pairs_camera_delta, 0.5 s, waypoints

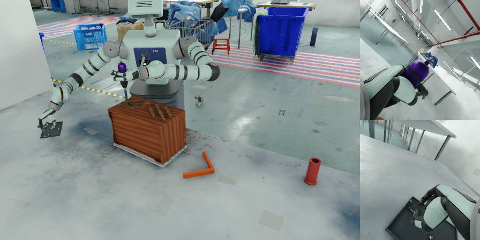R -689 54 1437, 15 97 18, -95 19 -26, 4, tips 14 27 91, 15 51 91, 6 37 62. L -290 -197 1168, -99 -8 9, 12 -52 85, 0, tips 11 -38 96, 17 -26 97, 5 -37 68. Base. Camera 750, -4 -87 -49

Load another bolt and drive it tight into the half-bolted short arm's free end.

R: position x=+0 y=+6 z=+2 rotation rx=+0.0 ry=+0.9 rz=+0.9 grip=-1 thumb thumb_x=+0 thumb_y=+0 thumb_z=+0 index index_x=+0 index_y=+0 index_z=+0 middle middle_x=+0 middle_y=-1 middle_z=+0 | L: position x=+0 y=-1 z=+0 rotation rx=-0.5 ry=+0.1 rz=-0.1 thumb thumb_x=+14 thumb_y=-16 thumb_z=-7 index index_x=+4 index_y=+17 index_z=-14 middle middle_x=+0 middle_y=+0 middle_z=-6 | base forward=+0 left=-1 turn_left=+0.0
